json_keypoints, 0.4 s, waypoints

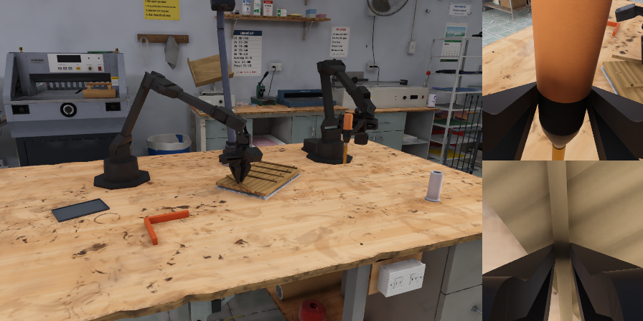R 318 -77 799, 0 0 -100, -18 98 0, 8. L 368 324 957, 47 -82 -31, -87 -50 -1, 30. Camera 1417 -471 1230, -90 33 -29, 34 94 1
{"right": {"points": [318.7, -76.4, 919.3, 320.7, -90.6, 799.3, 315.6, -62.9, 799.3]}, "left": {"points": [311.2, 423.2, 993.9, 346.3, 311.9, 956.4, 389.7, 336.6, 956.9]}}

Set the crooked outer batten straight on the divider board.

{"right": {"points": [324.7, -64.9, 961.6, 326.9, -74.3, 841.5, 321.8, -54.9, 841.6]}, "left": {"points": [311.3, 423.1, 993.8, 350.9, 314.4, 956.3, 385.3, 334.0, 956.7]}}
